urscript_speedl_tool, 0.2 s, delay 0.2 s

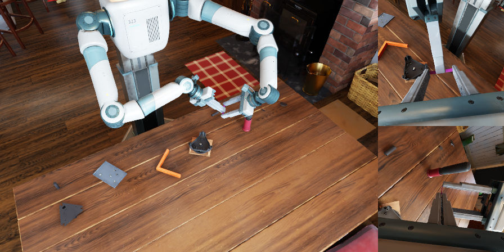R 152 993 980, 73 68 4, 66 -68 -32, 2. L 166 993 977, -65 69 33, 19 -26 94, 61. Base. Camera 1220, -1 75 66, 100 2 0

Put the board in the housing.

speedl(in_tool([0.000, 0.000, 0.000, 0.00, 0.00, 0.00]), a=5) # right
rq_move(248) # right
speedl(in_tool([-0.001, -0.002, 0.000, 0.00, 0.00, 0.00]), a=5) # left
rq_move(103) # left
set_base([0.000, 0.000, 0.00])
